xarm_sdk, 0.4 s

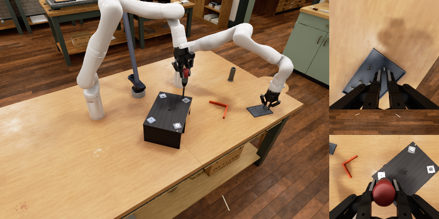R 354 123 329, 40 1 -92, 1 -100 -1, 36. L 607 651 34, 0 0 -100, 93 37 0, 11. Camera 1112 -519 932, -62 42 -66, 54 84 2
right.set_servo_cartesian([354.3, 123.4, 328.7, -179.4, -23.3, 0.2])
right.set_gripper_position(357)
left.set_servo_cartesian([607.1, 651.2, 33.5, -179.9, 0.2, 112.0])
left.set_gripper_position(110)

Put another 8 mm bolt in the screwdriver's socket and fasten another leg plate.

right.set_servo_cartesian([354.5, 123.4, 323.8, -179.5, -23.3, 0.3])
right.set_gripper_position(258)
left.set_servo_cartesian([607.2, 651.3, 27.7, -180.0, 0.2, 112.0])
